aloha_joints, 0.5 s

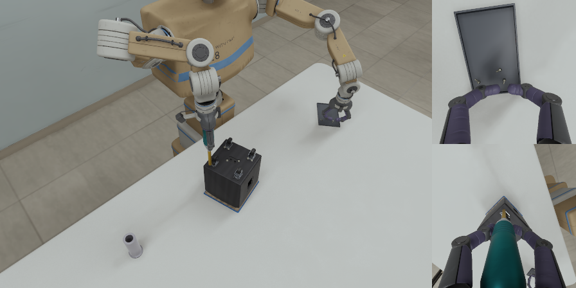R joints 143 38 -131 109 -71 35 5, 372 -313 298, 1 2 -100, -85 52 0, 25, tips 0 -22 146, 0 20 146. L joints 88 18 -127 51 -64 18 -17, 473 338 19, -7 10 -99, 82 57 0, 11, tips 0 14 130, 0 -14 131. Torso joints 491. Base. Camera 875 -719 1038, -49 43 -76, 67 74 -2
[1.539, 0.313, -2.222, 0.893, -1.110, 0.319, -0.297, 0.09, 0.000, 0.014, 0.130, 0.000, -0.014, 0.131, 2.499, 0.660, -2.283, 1.907, -1.242, 0.610, 0.083, 0.20, 0.000, -0.022, 0.146, 0.000, 0.020, 0.146, 0.491, 0.000, 0.000, 0.000]

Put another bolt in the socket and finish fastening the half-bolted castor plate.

[1.538, 0.311, -2.224, 0.888, -1.109, 0.321, -0.298, 0.08, 0.000, 0.014, 0.131, 0.000, -0.014, 0.131, 2.489, 0.666, -2.284, 1.914, -1.237, 0.596, 0.086, 0.08, 0.000, 0.005, 0.134, 0.000, -0.017, 0.126, 0.491, 0.000, 0.000, 0.000]
